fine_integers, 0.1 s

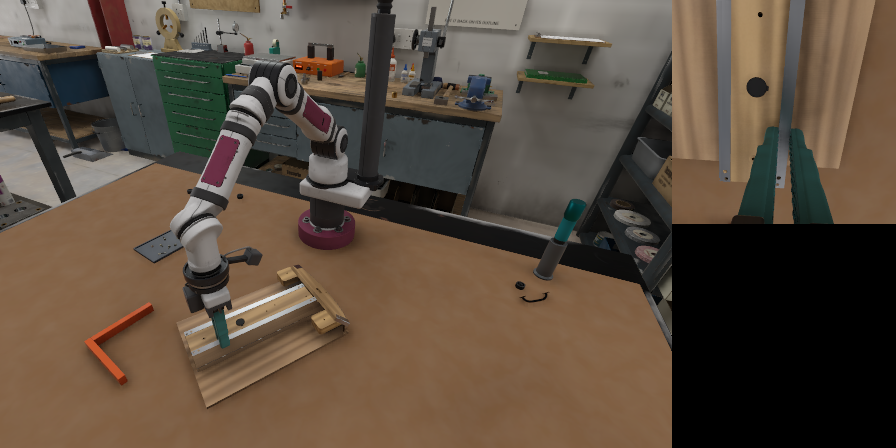R 476 -1 63, 1 2 -100, 55 84 3, 10. Camera 785 337 599, -78 -30 -55, -39 92 4
47580,-69,6272,8967,30065,420,998

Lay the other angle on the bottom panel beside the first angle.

47572,-62,6272,8944,29992,355,2498
